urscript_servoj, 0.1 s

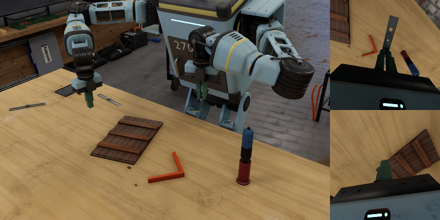R joints 110 53 -107 109 -94 75 158, 452 -270 154, 0 0 -100, -98 20 0, 0. L joints 98 46 -73 141 92 -102 -64, 299 169 263, 0 1 -100, -37 93 1, 7. Torso joints 468. Base. Camera 1218 771 836, -66 -56 -50, -63 78 -3
servoj([1.9173, 0.9266, -1.8626, 1.9028, -1.6441, 1.3054, 2.7507]) # right
rq_move(255) # right
servoj([1.7020, 0.7943, -1.2742, 2.4563, 1.6087, -1.7819, -1.1191]) # left
rq_move(239) # left
set_torso([0.468])
set_base([0.000, 0.000, 0.0000])

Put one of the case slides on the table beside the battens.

servoj([1.9156, 0.9265, -1.8635, 1.9017, -1.6443, 1.3046, 2.7502]) # right
rq_move(253) # right
servoj([1.6510, 0.6586, -1.3462, 2.4392, 1.5025, -1.7634, -1.0246]) # left
rq_move(255) # left
